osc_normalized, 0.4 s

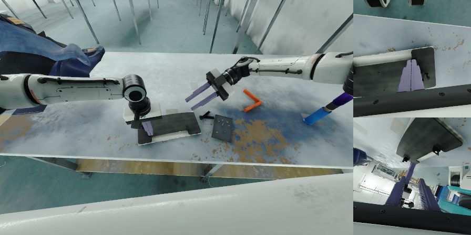R 482 -106 155, -27 86 -44, -88 -41 -26, 36. L 422 86 50, 0 0 -100, -11 99 0, 0. Base. Head -6 54. Camera 143 -8 532, 59 -6 -81, -10 -99 0

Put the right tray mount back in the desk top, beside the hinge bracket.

[0.000, 0.000, 0.000, 0.000, 0.000, 0.000, 0.44, 0.003, -0.001, -0.086, 0.000, 0.000, 0.000, 1.00, 0.000, 0.000, 0.000, 0.000, 0.000]
